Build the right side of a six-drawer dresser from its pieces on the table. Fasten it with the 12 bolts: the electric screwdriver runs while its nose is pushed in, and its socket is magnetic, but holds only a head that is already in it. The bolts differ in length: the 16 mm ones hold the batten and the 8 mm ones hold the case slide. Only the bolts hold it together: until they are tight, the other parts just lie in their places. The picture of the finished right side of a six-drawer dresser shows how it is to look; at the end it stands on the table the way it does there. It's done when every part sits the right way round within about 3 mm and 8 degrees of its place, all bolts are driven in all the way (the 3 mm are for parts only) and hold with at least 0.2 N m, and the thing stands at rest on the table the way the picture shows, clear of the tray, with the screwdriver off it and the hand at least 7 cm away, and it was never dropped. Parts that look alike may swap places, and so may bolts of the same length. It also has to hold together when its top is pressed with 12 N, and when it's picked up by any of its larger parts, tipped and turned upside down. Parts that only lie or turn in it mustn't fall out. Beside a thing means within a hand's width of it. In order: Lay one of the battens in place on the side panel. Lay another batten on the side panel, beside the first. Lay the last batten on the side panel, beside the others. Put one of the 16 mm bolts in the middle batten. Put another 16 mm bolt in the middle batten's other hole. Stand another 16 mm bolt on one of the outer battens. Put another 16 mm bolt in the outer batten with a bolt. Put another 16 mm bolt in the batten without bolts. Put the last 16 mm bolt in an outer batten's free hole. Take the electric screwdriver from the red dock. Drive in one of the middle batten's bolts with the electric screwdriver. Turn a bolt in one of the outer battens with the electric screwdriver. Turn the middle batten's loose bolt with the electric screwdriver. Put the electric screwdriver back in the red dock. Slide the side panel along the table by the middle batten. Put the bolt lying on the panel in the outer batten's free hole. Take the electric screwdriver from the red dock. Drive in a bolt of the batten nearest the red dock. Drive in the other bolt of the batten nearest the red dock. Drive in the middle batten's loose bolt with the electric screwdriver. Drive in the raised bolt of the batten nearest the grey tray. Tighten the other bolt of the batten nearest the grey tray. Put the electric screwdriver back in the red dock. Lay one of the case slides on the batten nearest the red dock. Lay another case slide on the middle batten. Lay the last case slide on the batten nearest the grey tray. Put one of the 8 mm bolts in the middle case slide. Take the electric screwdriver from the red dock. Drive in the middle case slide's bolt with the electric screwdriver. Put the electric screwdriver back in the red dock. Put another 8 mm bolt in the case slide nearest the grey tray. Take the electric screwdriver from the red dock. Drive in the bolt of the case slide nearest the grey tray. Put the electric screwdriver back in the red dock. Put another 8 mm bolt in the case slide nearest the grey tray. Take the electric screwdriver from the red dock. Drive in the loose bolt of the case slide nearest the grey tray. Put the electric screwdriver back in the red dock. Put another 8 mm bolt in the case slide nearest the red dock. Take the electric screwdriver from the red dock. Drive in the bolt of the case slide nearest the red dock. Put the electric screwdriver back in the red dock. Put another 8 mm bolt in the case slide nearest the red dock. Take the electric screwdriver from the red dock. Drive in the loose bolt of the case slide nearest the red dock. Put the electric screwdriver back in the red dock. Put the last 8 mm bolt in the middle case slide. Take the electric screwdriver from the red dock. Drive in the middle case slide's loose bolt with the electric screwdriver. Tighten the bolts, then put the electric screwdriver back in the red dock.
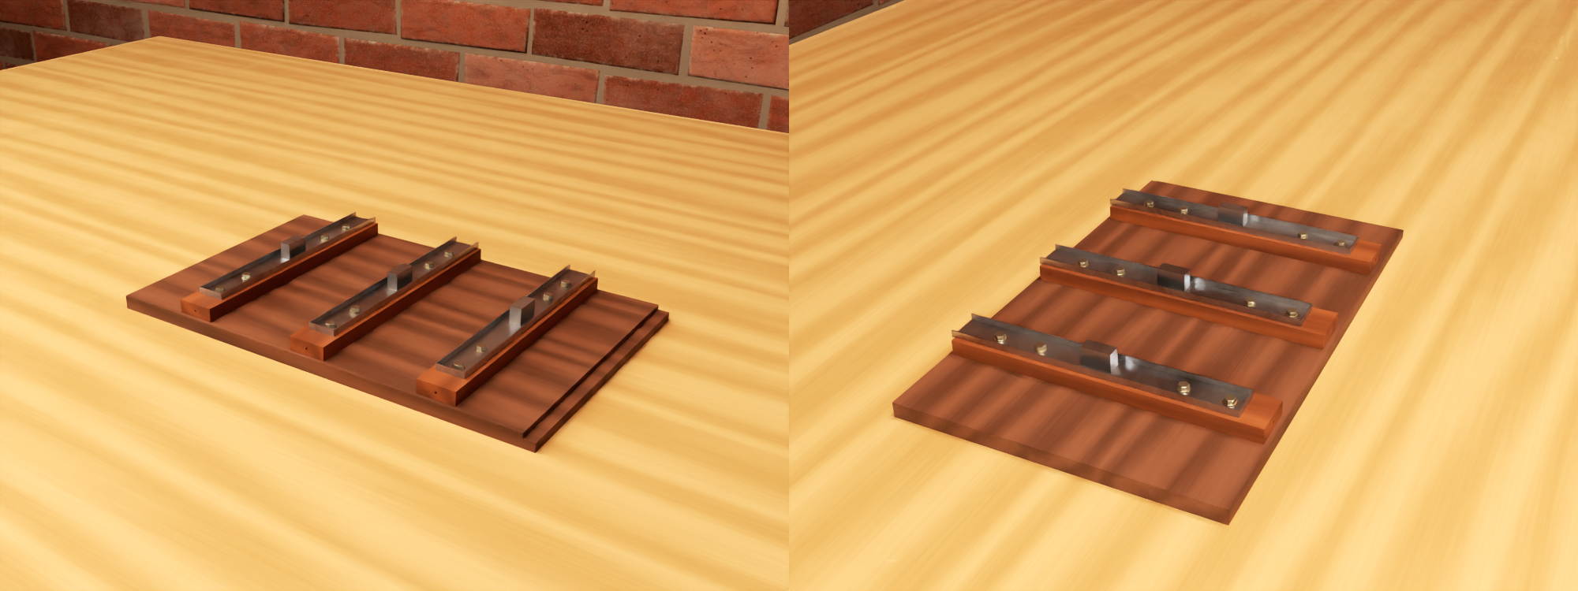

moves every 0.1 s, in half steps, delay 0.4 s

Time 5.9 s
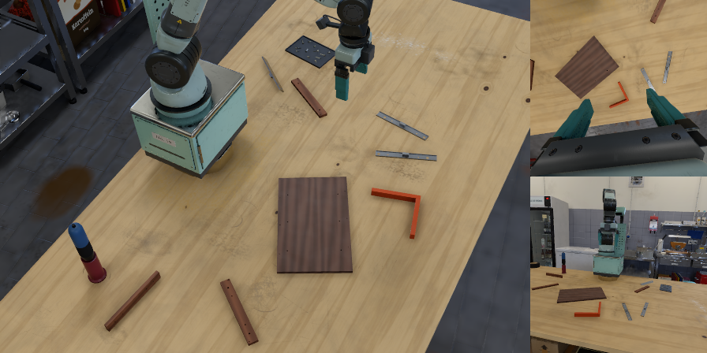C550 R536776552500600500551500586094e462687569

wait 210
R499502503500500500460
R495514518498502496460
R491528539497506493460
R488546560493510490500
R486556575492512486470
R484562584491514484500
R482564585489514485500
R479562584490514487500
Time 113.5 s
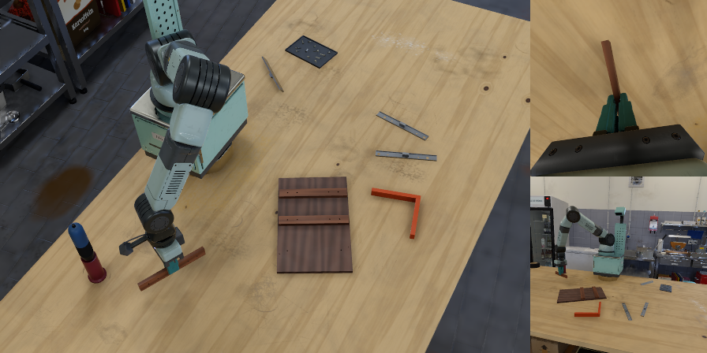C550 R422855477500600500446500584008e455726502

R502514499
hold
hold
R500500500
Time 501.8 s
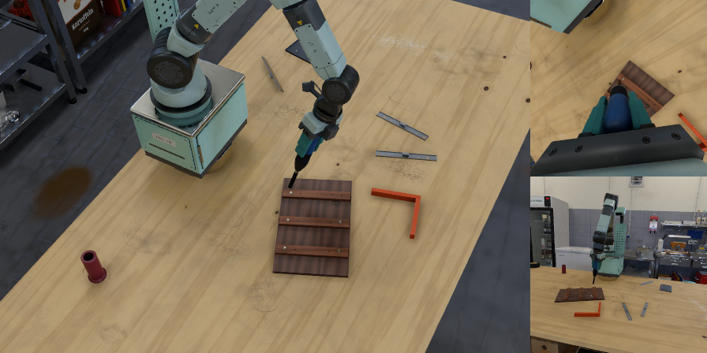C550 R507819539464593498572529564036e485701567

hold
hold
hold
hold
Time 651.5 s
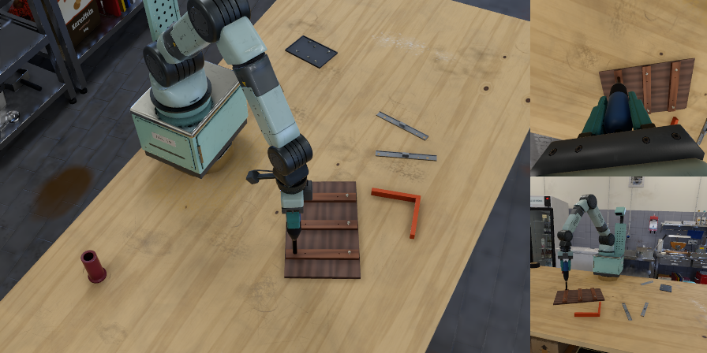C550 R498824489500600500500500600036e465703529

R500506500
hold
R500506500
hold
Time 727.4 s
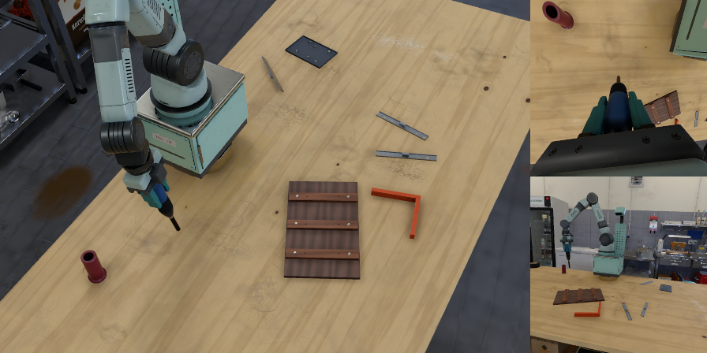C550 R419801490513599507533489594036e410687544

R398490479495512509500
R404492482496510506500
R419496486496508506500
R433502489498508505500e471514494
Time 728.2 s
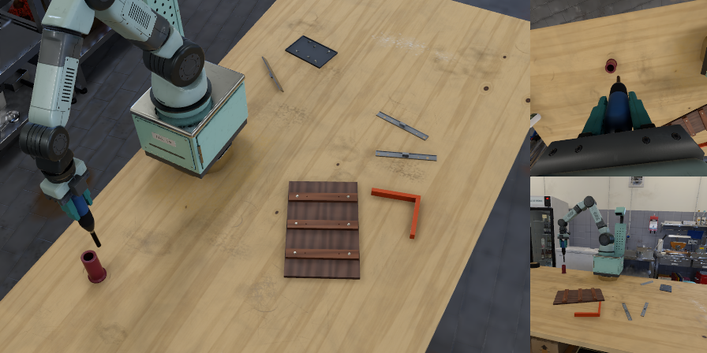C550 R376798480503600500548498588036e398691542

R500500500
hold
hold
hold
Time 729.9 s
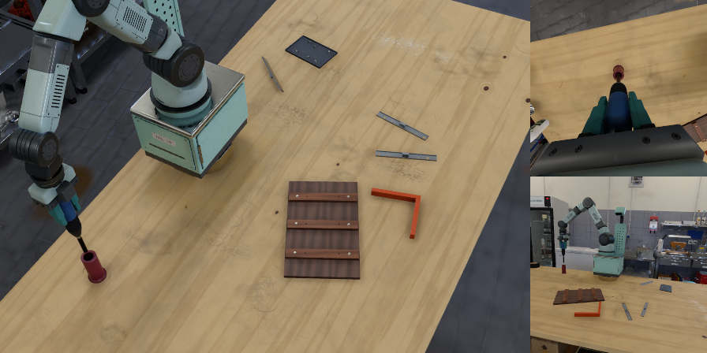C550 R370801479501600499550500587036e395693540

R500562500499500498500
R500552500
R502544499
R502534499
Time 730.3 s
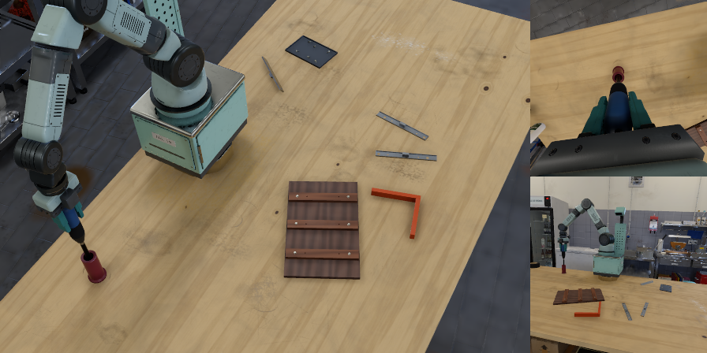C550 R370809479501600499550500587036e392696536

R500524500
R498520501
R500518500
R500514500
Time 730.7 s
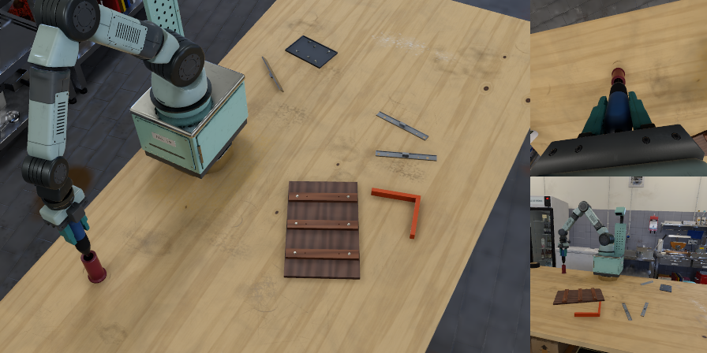C550 R371821479502600499550500587036e388702531

hold
hold
hold
R500498500
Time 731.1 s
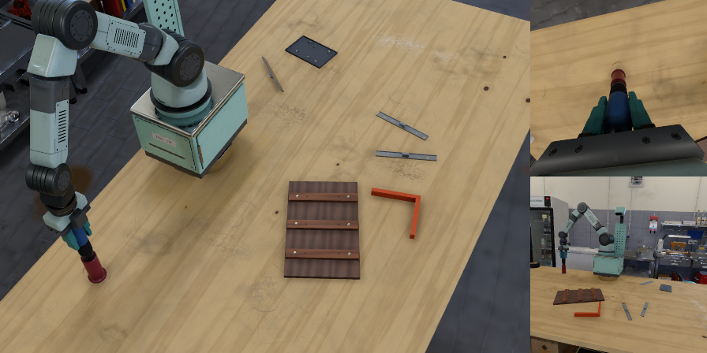C550 R370826479502600499550500587036e387704528

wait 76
R500500500500500500522
hold
hold
hold
hold
hold
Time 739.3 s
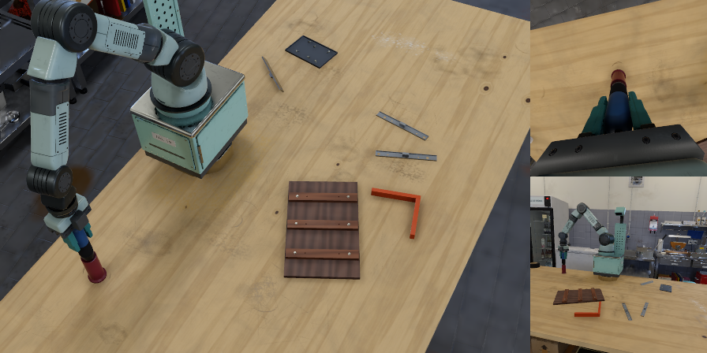C550 R370827479502600499550500587036e387705527

hold
R500482500
R500458500
R500432500
R500416500500500500482
R514416496500502500500
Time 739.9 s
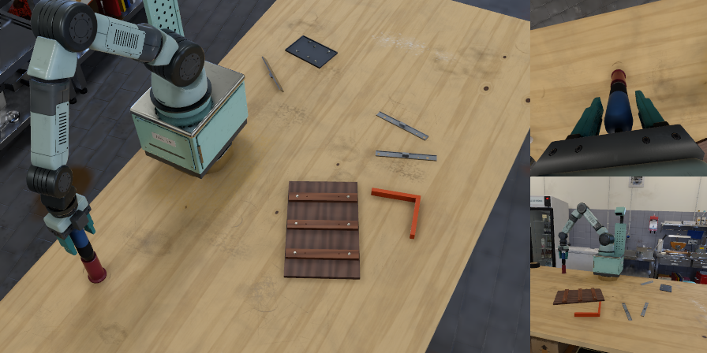C550 R370827479502600499550500587058e387705528

R534432489
R567464478500504500500
R591494467500506500500
R605512465502506499500
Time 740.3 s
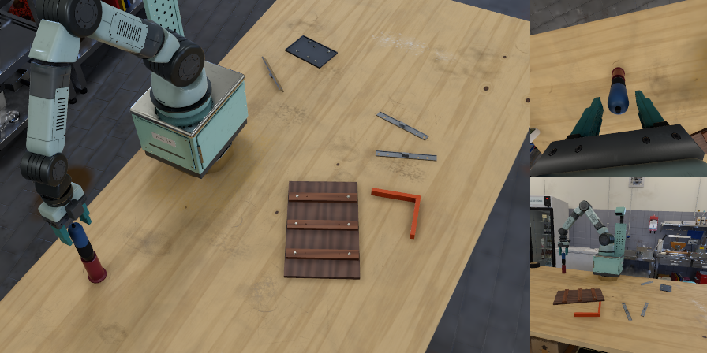C550 R370815479501600499550501587058e390699534

R611516465500506500500
R610516472500508500500
R615518478500508500500
R614518490500506500500e543504478
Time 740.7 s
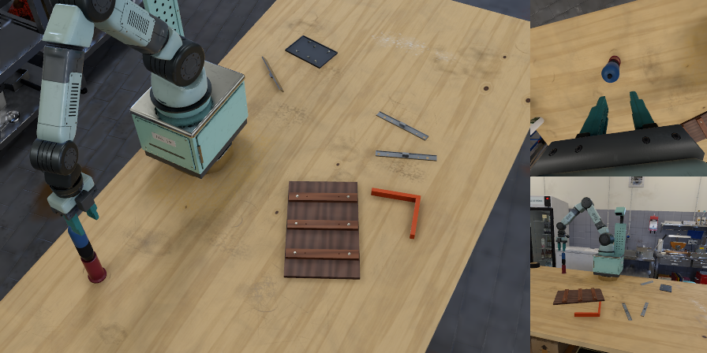C550 R382806475501600498553501585040e399694535

R616516500500506500500
R614516505500506500500
R613516506500506500500
R613516508499506498500
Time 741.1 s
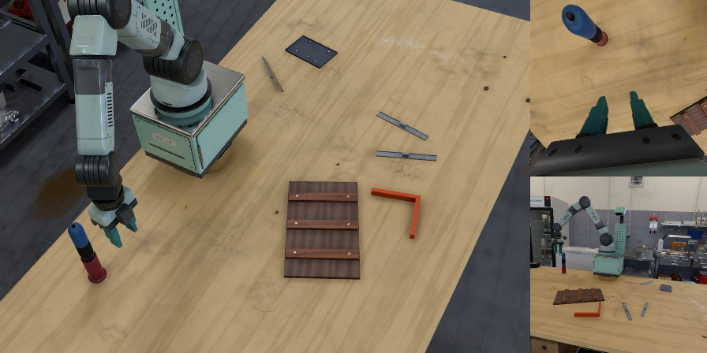C550 R405809469501600499557500582040e408695529

R616516509499508498500
R612518515500508500500
R613518521500506500500
R608516534500506500500
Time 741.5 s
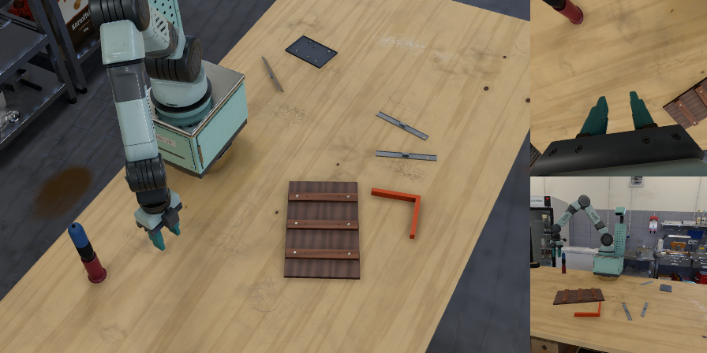C550 R429813469500600499560501580040e419696525

R607514546500506500500
R599516554502506499500
R597516559501508497500
R596518562499508498500
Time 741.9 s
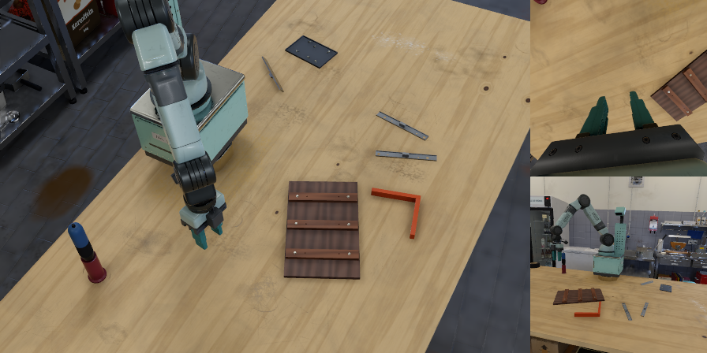C550 R453816471500600499564501576040e431697523

R599518563500506500500
R595518560500506500500
R599518563500506500500
R590518567500508500500
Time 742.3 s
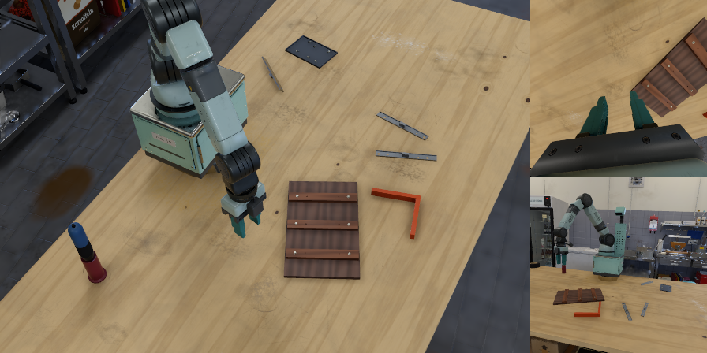C550 R474820481501600499568500573040e444698525

R582518574502508499500
R574518585501508497500
R567516593499506498500
R557516597500506500500
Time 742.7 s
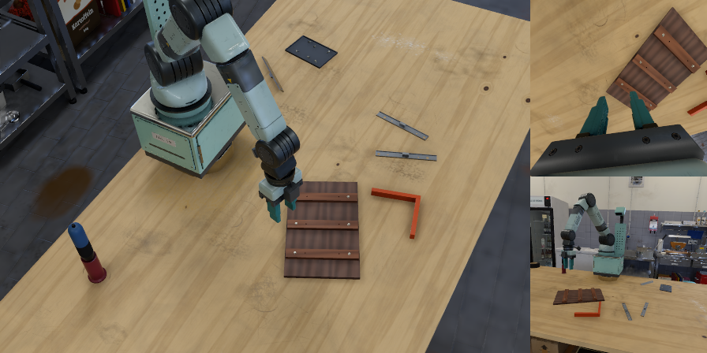C550 R494823494500600499572501570040e458700529

R556516600500506500500e545506545
R555516600500506500500
R555516600502506499500
R550516600502508499500
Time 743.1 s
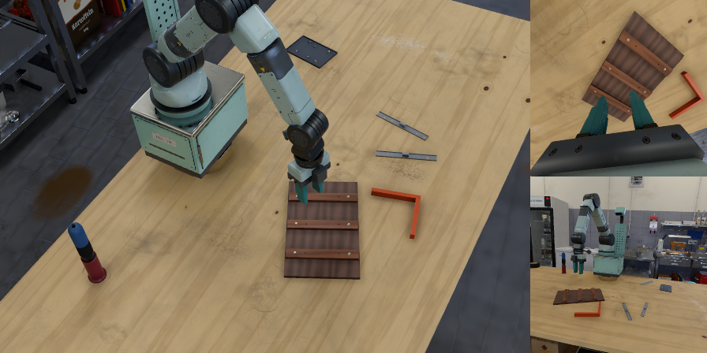C550 R510827511501600499575500566040e470701536

R546516605500508500500
R535518611500506500500
R523518608500506500500
R509518612500508500500
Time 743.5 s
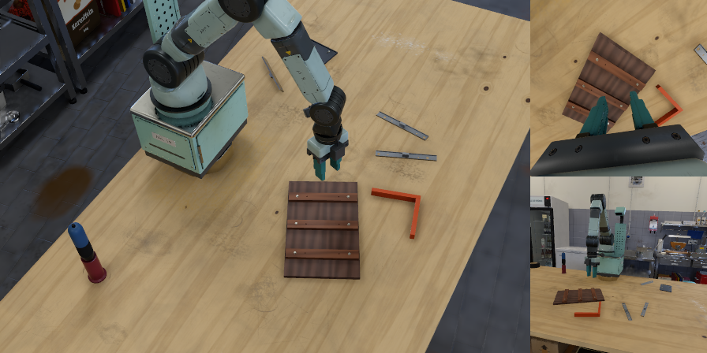C550 R522831532501600499578500562040e480703547

R502518616500508500500
R498518615502506499500
R498516615502506499500
R498516611500506500500
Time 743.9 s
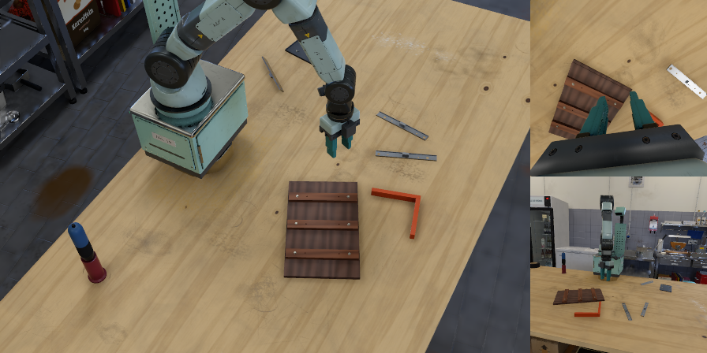C550 R530834554500600499581500558040e489705561

R497516614500506500500
R490518617500508500500
R483518616502508499500
R471518610502508499500
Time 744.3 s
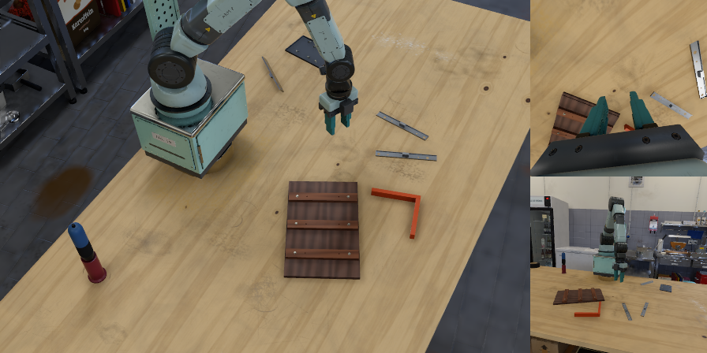C550 R530838577500600499584500554040e492707577

R459518607500506500500
R451516604500506500500
R445516602500508500500
R446516597500508500500
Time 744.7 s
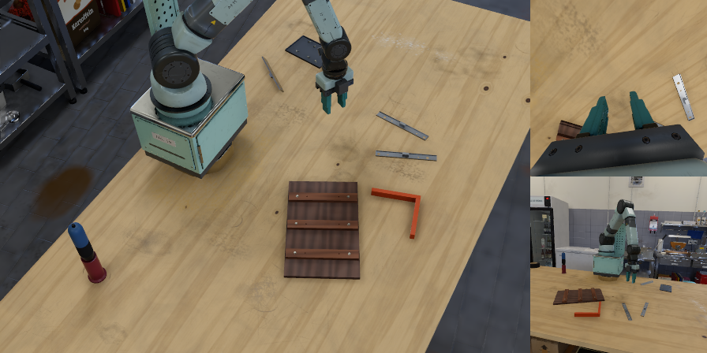C550 R528841601500600499587500549040e493710594

R444518598501506502500
R442518595503506501500
R434518596502508499500
R426518589500508500500
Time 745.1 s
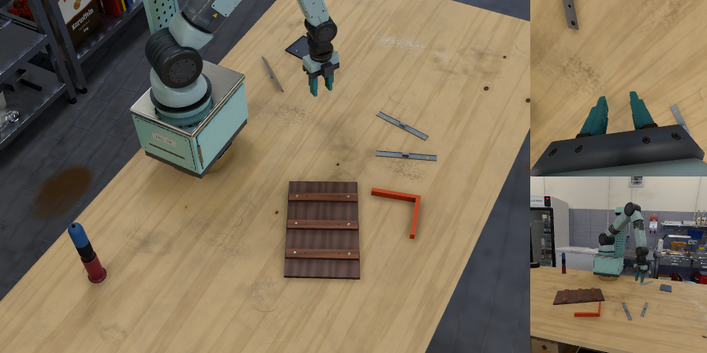C550 R519845623500600499590500545040e488712611

R421516582500506500500
R421516571500506500500
R423516562500506500500
R432516553500506500500
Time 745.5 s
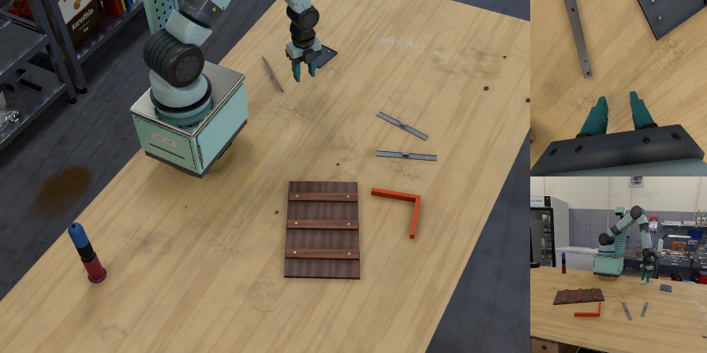C550 R507849643500600499592500540040e480715627

R446516545502504499500
R465520529
R482524515
R494518505
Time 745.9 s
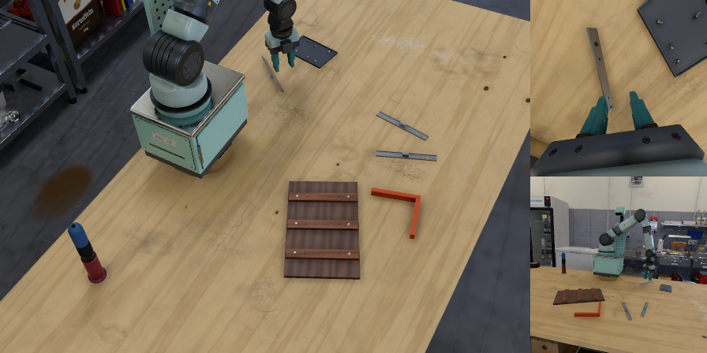C550 R491852658500600499594500535040e468718640

hold
R500502500
hold
R500500500
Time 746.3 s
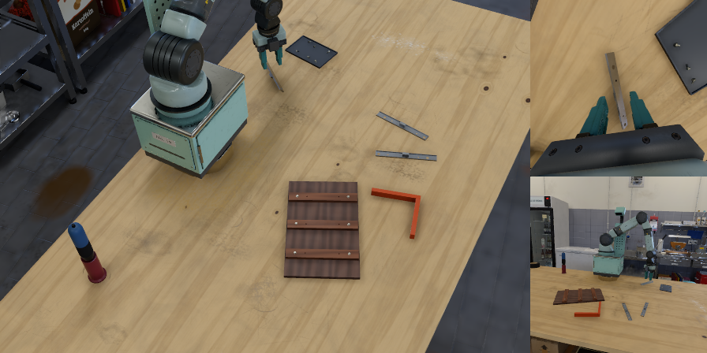C550 R483856665501600500594500534040e462721645

hold
hold
hold
hold
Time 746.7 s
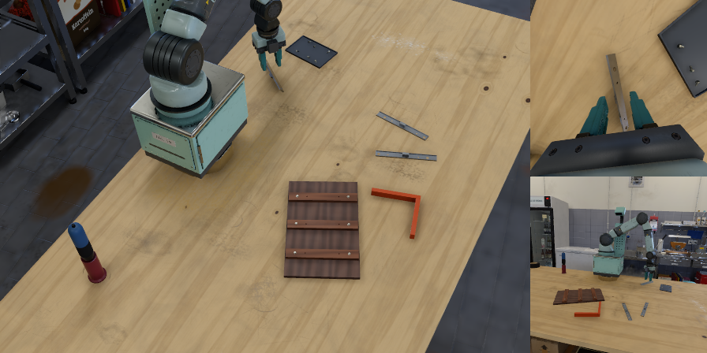C550 R483857665500600500594500534040e463722646

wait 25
R500500500500500500497
R504502489
R511506475
R516508462501502502497
R517510459
R515512465500500500497
R507514477
R505516487
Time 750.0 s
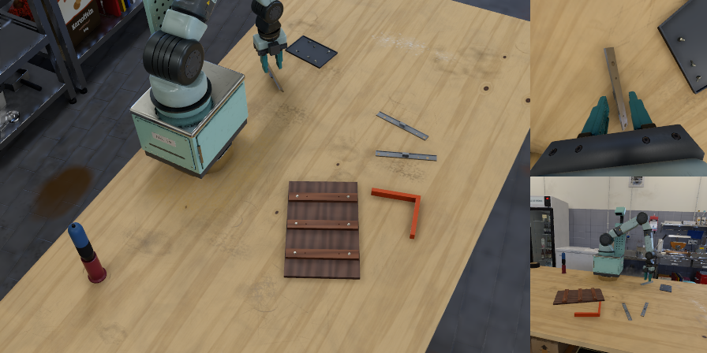C550 R484858662500600500594500534034e464722645

R502518495
R500516500
hold
hold
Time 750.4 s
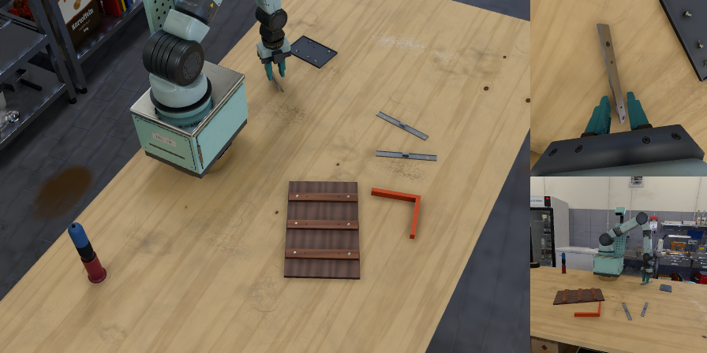C550 R486861656500600500594500533031e471723642

R500498500501500502497
hold
hold
R500500500500500500497
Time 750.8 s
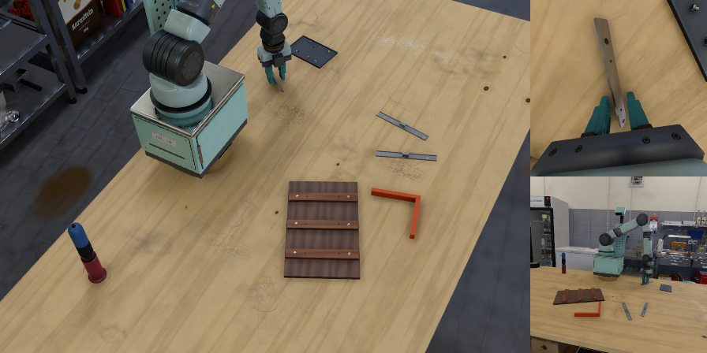C550 R486863655500600500594500534031e472725642

hold
R500500500500500500497
hold
R500500500500500500497
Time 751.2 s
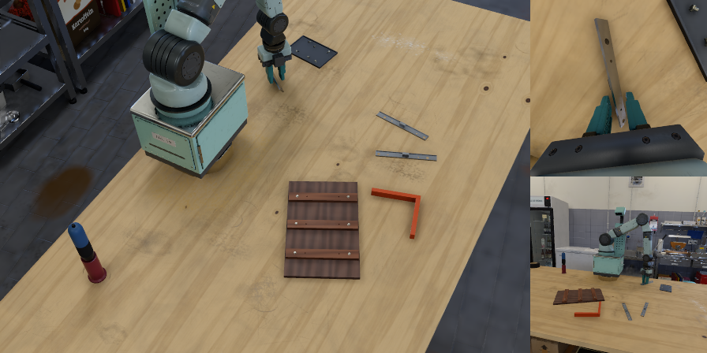C550 R486863655499600500594501534025e473725642

hold
R500500500500500500497
hold
R500500500500500500497
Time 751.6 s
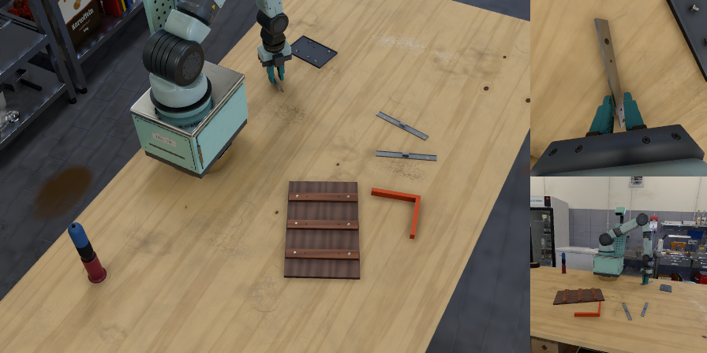C550 R486863655499600500594501534019e473725642

hold
R500500500500500500497
hold
R500500500500500500497
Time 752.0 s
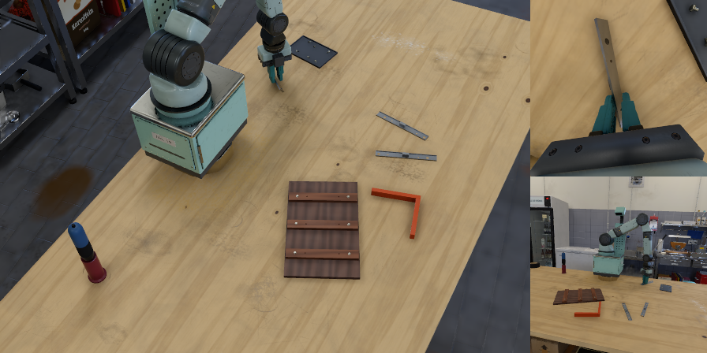C550 R486863655499600500594501534013e473725642

hold
R500502500500500500497
hold
hold
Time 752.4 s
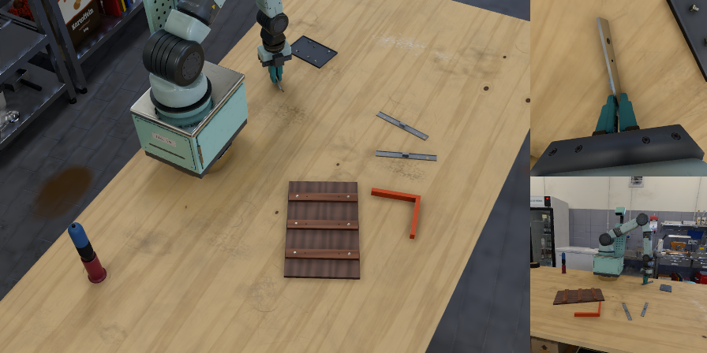C550 R486863655499600500594501534004e473725642

R500502500500502500507
hold
hold
hold
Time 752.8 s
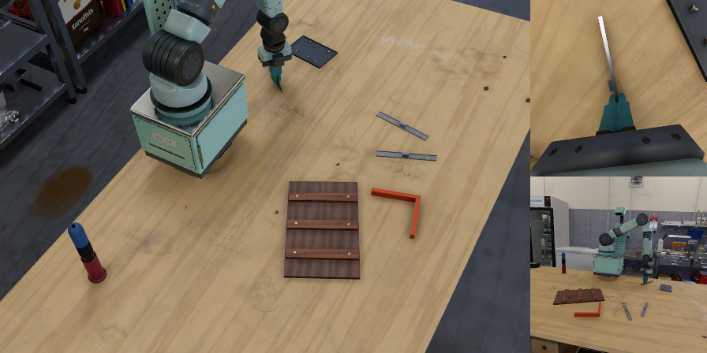C550 R486863655499600500594501534003e473725642

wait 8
R500502500497500503500
R502502499493500514500
R502502499490500527500e535518486
R503500501486500533500
R503500501486500537500
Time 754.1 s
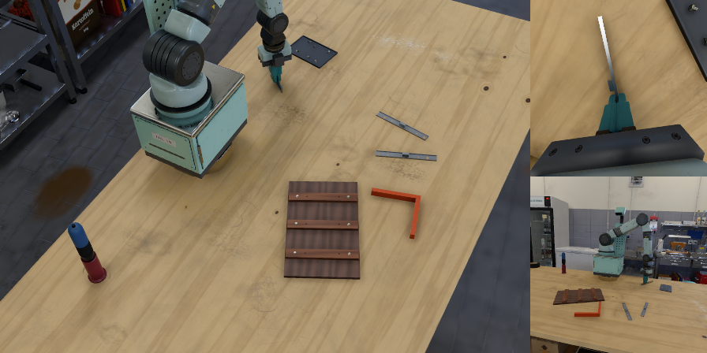C550 R486863655499600500594500533003e473725642

R503500501486500537500
R503502501486500537500e547548487
R503502503486500537500
R504500500488500532500
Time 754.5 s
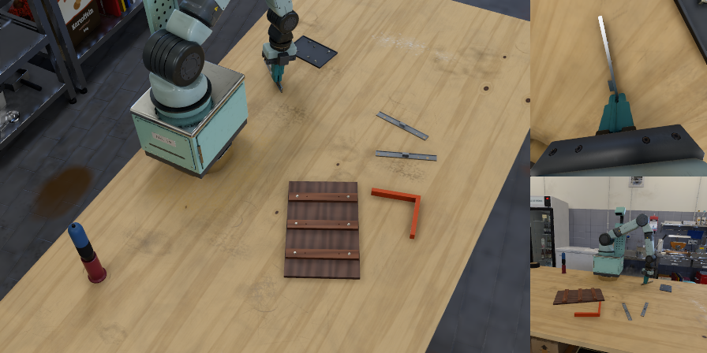C550 R487863655484599494593517533003e478728640

R503500501491500524500
R502500499494500516515
R500500500498500510507
hold
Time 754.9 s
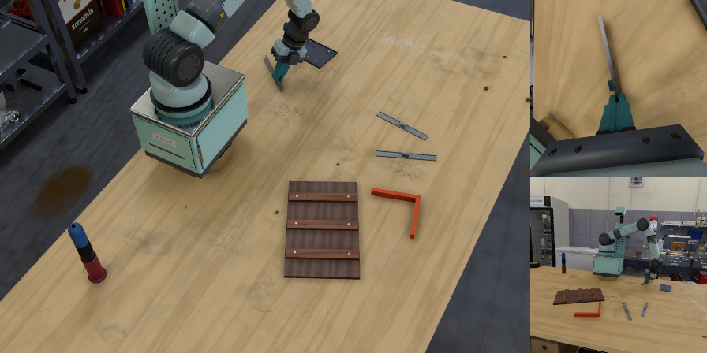C550 R488863656458590485585544530003e487737638

hold
R503496501
R509486505501500497500
R511480510502500490527
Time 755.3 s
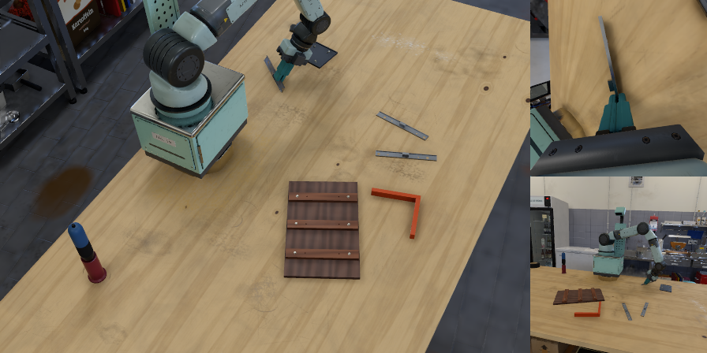C550 R488863656447583481578556528004e490744637

R503482516509500476500
R491488519514500463500
R484490523518500452500
R482492524517500450500
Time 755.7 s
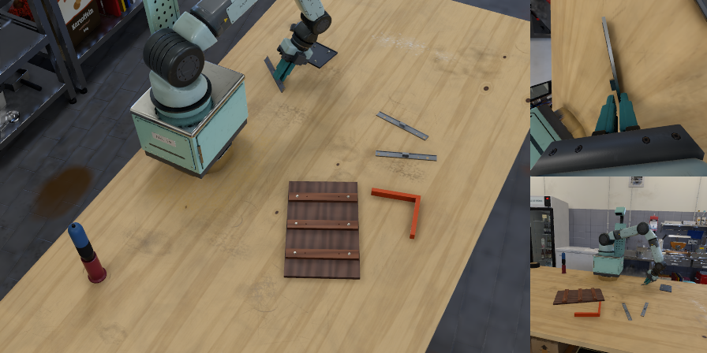C550 R488862656447583481578556528010e490743637

R485492520517500455500
R489492518514500463500
R491494513511500471500
R493496510506500480500
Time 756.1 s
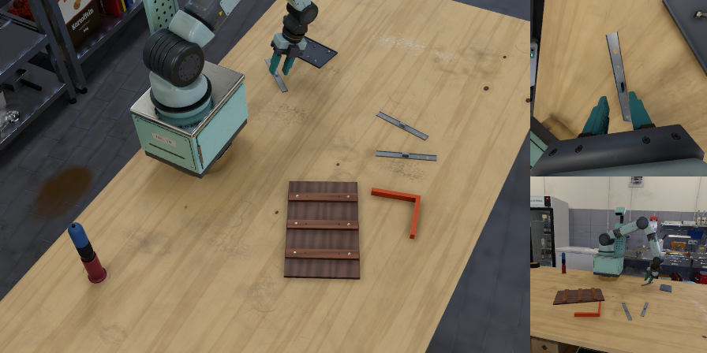C550 R488859660469594489589533532037e481731639

hold
R501498502501500497500
R500500500
hold
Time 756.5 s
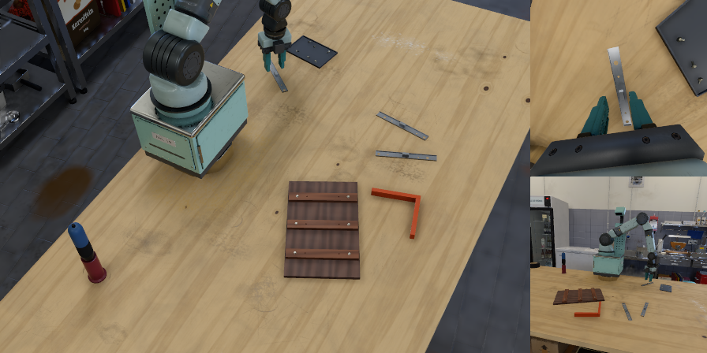C550 R485857664496600498594505533037e468723643

hold
hold
hold
hold
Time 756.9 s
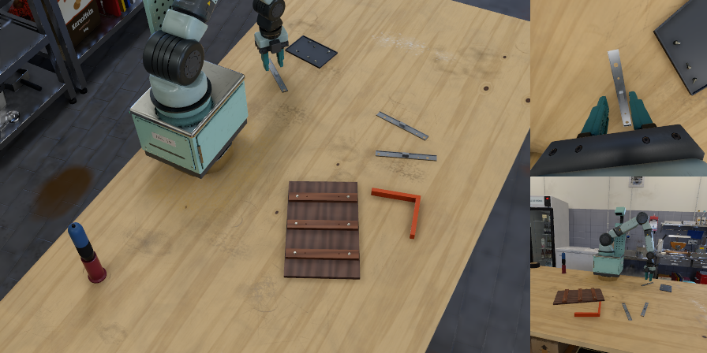C550 R484857664500600500594500533037e465722644

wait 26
R504504498500500500494
R508514494
R512522492
R509524496500500500504
R505522498502500499504
R504520498502500499504
R501516497500500500504
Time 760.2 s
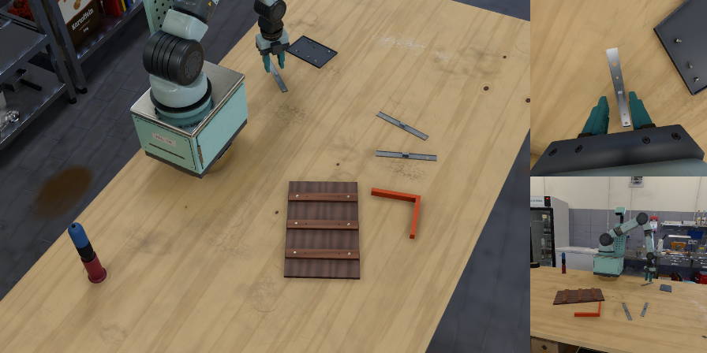C550 R485859663500600499594500533031e467723644

hold
hold
R500500500500500500494
hold
